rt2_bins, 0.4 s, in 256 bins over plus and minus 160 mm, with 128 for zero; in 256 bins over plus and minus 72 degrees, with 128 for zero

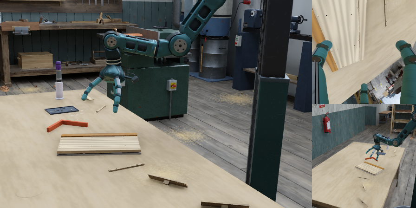R 515 199 178, 10 54 -84, 26 80 54, 148, tips 0 -84 153, 73 42 153, -73 42 153. Base. Camera 102 1718 593, 14 -96 -26, -99 -15 3

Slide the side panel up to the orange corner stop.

0 97 144 119 124 111 180 0 128 128 128 128 128 128 128 128 128 128 128 128
